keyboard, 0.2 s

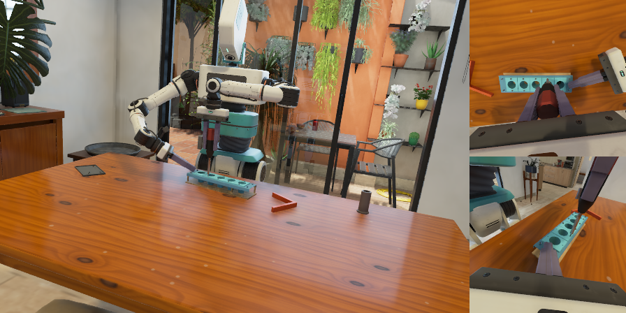R -150 439 1515, 87 49 7, 8 0 -100, 0. L -74 317 1450, 1 100 1, -94 1 33, 34. Base. Camera 500, 2 23 97, 100 -10 0

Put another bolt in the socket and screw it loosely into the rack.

R> z2 L> f1 w1 x34
